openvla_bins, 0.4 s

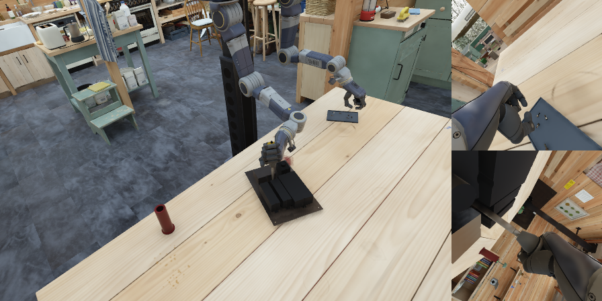R 108 30 978, -95 30 -3, 21 60 -77, 0, tips 36 65 102, 20 35 71, 5 34 70, -9 30 65, -22 30 62. L 634 -205 1340, 15 79 59, -75 -30 59, 4, tips 18 -33 106, 18 -61 108, 7 -43 74, -10 -41 66, -22 -40 60. Base. Camera 1562, -12 -77 -62

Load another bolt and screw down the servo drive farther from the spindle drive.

125 113 117 128 128 128 0 128 128 128 128 128 128 128 128 128 128 128 128 129 128 129 128 128 128 128 128 128 10 128 128 128 128 128 128 128 128 128 128 128 128 128 128 128 128 128 128
